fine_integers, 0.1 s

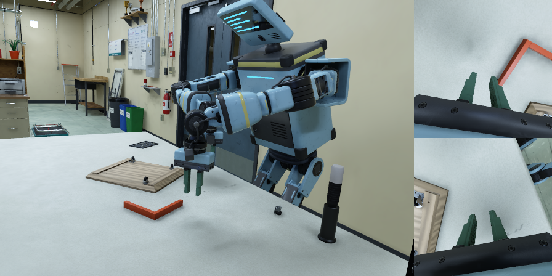R 395 -4 77, -1 0 -100, -94 34 1, 26. L 620 264 78, 0 0 -100, 59 -81 0, 26. Base. Camera 1067 997 419, -54 -82 -20, -84 54 6
39528,-386,7706,18021,-25640,-29,2614,61988,26356,7792,29891,9666,-65,2627,0,0,0

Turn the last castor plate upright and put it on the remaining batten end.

39692,-491,7633,18007,-25626,-45,2614,62147,26239,7718,29908,9665,-85,2627,-1957,1716,15
